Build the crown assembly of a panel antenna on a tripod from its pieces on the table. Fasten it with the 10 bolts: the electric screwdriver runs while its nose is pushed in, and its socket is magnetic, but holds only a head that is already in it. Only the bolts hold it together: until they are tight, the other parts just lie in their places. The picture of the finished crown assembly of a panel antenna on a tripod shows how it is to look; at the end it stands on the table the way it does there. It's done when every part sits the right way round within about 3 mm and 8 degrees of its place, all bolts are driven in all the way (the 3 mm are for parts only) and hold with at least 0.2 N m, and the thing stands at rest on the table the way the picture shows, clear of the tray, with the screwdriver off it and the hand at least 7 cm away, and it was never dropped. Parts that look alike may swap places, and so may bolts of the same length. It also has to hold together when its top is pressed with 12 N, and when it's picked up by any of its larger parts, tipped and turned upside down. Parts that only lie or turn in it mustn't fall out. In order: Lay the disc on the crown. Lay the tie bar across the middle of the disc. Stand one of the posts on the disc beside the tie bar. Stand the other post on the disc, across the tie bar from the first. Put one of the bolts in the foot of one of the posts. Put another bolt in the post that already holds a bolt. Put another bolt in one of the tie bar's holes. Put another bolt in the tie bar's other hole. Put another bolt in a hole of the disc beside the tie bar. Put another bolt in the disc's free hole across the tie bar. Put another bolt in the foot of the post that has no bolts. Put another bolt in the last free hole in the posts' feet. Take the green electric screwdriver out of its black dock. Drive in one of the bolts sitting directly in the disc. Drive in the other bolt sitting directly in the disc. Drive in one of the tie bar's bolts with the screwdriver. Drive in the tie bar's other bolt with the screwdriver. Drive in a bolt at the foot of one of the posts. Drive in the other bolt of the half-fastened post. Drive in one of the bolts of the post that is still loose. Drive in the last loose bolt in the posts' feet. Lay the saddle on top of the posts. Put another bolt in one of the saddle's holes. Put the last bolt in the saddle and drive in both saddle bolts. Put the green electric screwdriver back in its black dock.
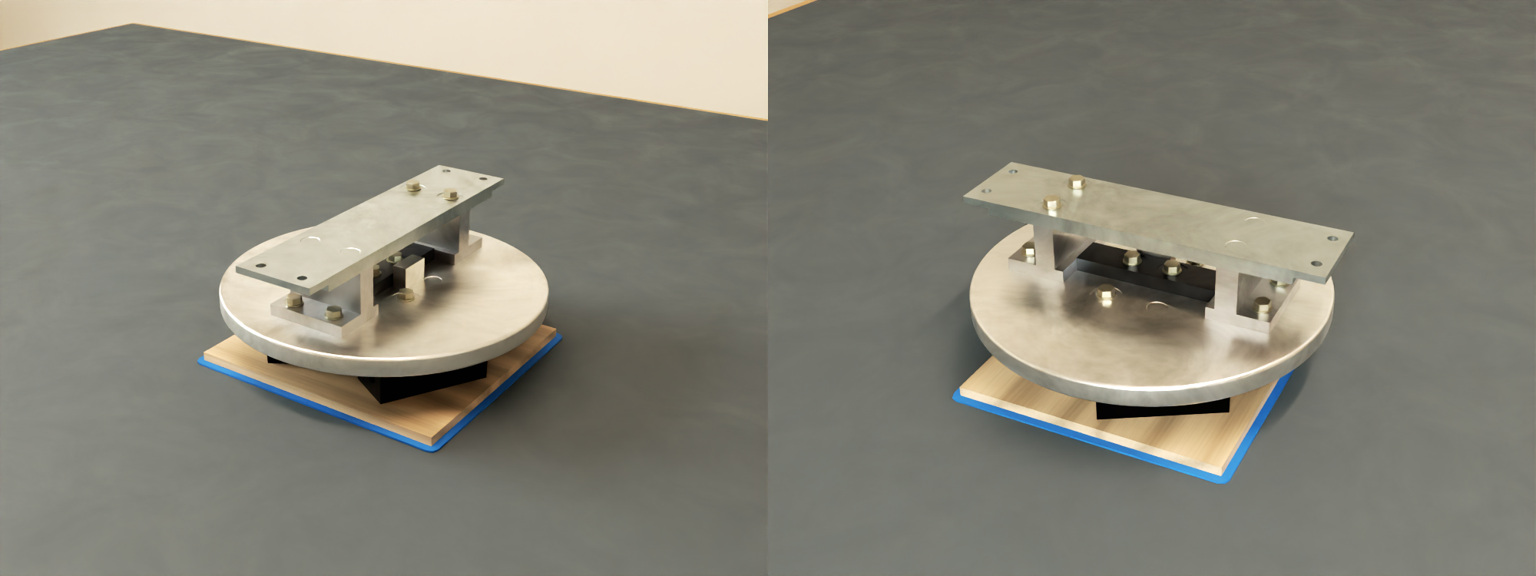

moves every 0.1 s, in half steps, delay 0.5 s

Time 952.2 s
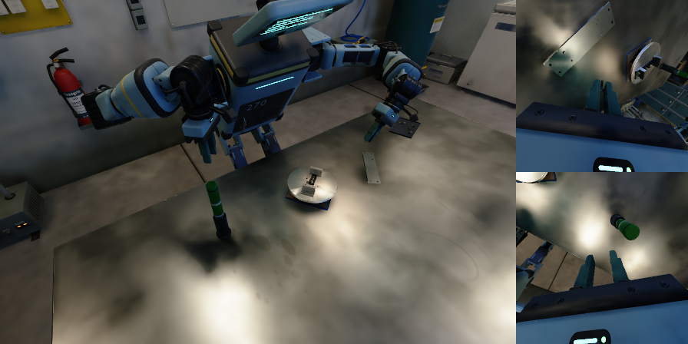C543 R460608381499600500478500402028e391580403 L591646444447580471436440452008e632601539

L423506436534464505500e461480394
L424506434535464503500
L425504433535462503500
L429506435533462502500
L435514443529466501500
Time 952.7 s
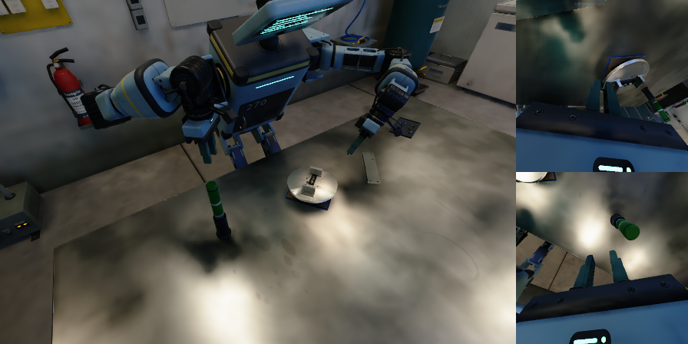C543 R460608381499600500478500402028e391580403 L570646426448583481464459416008e629599510

L444520454523472499500
L461524469517480500500
L478524479510488500500
L491522488
L498516496
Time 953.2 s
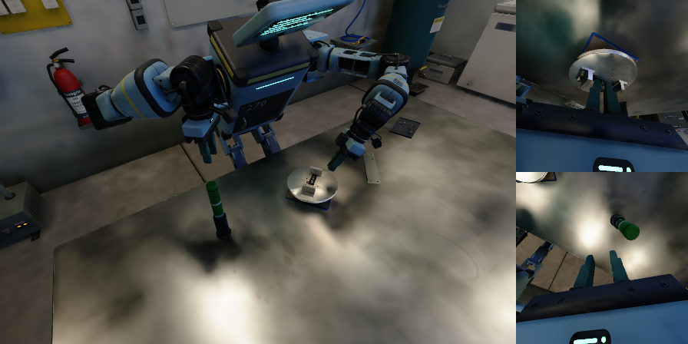C543 R460608381499600500478500402028e391581403 L550649408450586492497489401008e615595482

hold
hold
hold
hold
hold
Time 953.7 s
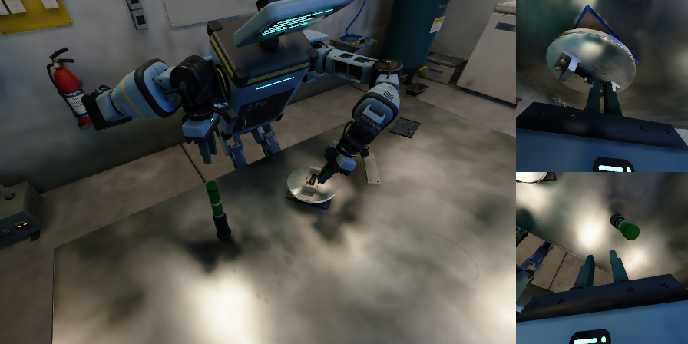C543 R460608381499600500478500402028e391581403 L542655401451587495510500400008e605597472

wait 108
L500502500502500501500
L503504500500500503500
L501506498500500503500
L500506500
L497508500
L500508500
L500508500
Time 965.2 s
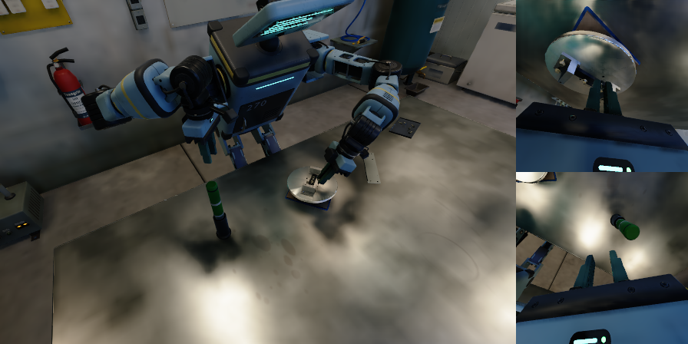C543 R460608381499600500478500402028e391581403 L542655402450587496510501400008e605597471

L501506498
L500504500
L499502502
L498502503
L497502500
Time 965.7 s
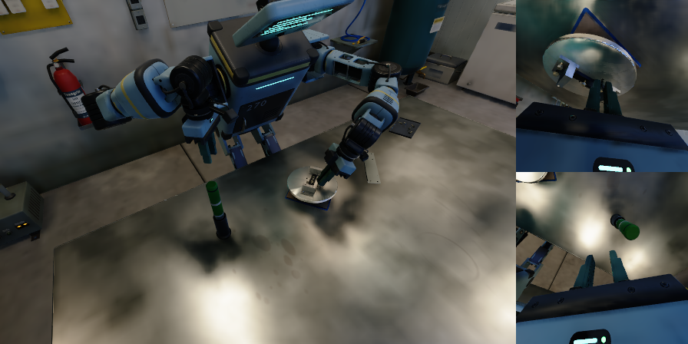C543 R460608381499600500478500402028e391581403 L542657401450586496510501400008e605599472

hold
L498502499
L500500497
L502498497
L503498500
